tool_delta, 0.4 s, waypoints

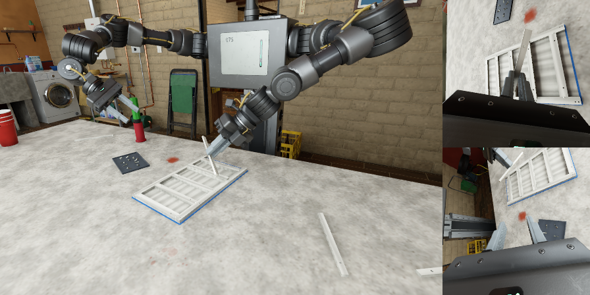R -311 198 761, 75 66 -6, -47 46 -75, 44. L -37 294 649, -71 70 6, 66 62 43, 11. Base. Camera 388, -1 40 92, 100 3 0

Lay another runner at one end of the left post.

R404479467489481472500 L495491522476497577489 B500500500
